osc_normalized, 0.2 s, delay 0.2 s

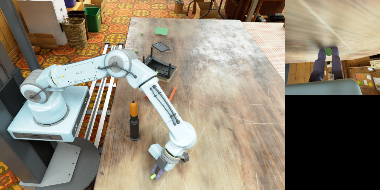R 577 -277 776, -40 -35 -85, 66 -76 0, 15. Base. Camera 541 -617 1508, -5 72 -69, 100 7 0

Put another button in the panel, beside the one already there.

[-0.001, 0.042, 0.189, 0.015, -0.019, 0.020, 0.71, 0.000, 0.000, 0.000]
